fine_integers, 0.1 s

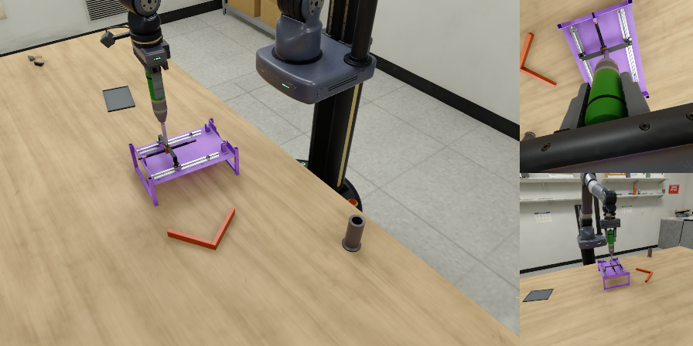R 580 63 295, 0 -1 -100, -12 -99 1, 37. Base. Camera 927 939 842, -45 -59 -67, -80 60 1
58041,6265,29463,31277,-1900,8,3662,0,0,0

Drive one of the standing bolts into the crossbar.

58018,6281,29588,31289,-1901,22,5,-2,-2,0
